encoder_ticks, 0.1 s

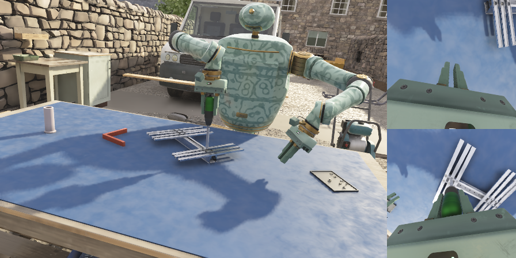R joints 112 12 -105 68 -103 95 24, 594 -52 195, 3 6 -100, 2 -100 -6, 34. L joints 88 51 -94 85 -92 63 -51, 574 238 66, 14 -47 -87, -86 -49 13, 11. Torso joints 258. Base. Camera 1591 231 457, -90 -31 -31, -35 93 9
3328,2186,859,2827,873,3128,2323,34,3048,2634,980,3011,1002,2769,1466,11,258,0,0,2048

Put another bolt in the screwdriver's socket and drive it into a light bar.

3329,2187,859,2827,873,3129,2322,24,3093,2662,935,2990,947,2853,1468,11,259,0,0,2048
